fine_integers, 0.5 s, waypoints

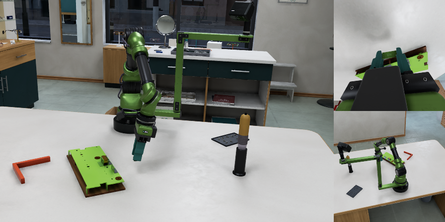R 441 118 69, 7 -20 -98, 96 29 0, 35. Camera 1586 345 612, -95 -10 -31, -12 99 4
44134,11767,6881,17658,23807,-1807,3490

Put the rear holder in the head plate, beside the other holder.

50386,4677,9069,14867,25342,-1650,36
